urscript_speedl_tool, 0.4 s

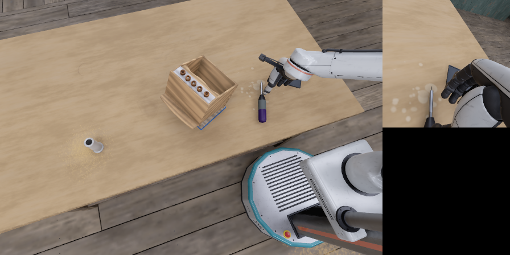R 371 741 484, -10 99 -9, 52 13 85, 56, tips 21 28 176, 29 105 178, 6 105 178, -17 106 173, -39 109 155. Base. Camera 838, 2 94 35, 100 -3 0

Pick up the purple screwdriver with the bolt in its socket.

speedl(in_tool([-0.034, -0.059, 0.016, -0.01, 0.20, 1.17]), a=5)
rq_move(149)
set_thumb([0.000, 0.000, 0.000])
set_index([0.000, 0.000, 0.000])
set_middle([0.000, 0.000, 0.000])
set_ring([0.000, 0.000, 0.000])
set_little([0.000, 0.000, 0.000])
set_base([0.000, 0.000, 0.000])
